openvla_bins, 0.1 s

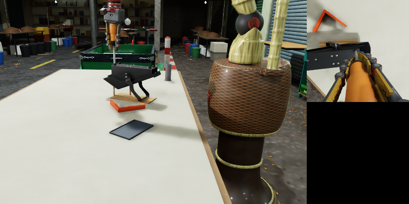R -197 -276 1256, -7 94 35, -89 -22 41, 26. Base. Camera 400, 1 -95 -31

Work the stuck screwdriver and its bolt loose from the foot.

128 129 128 128 128 128 13 128 128 128
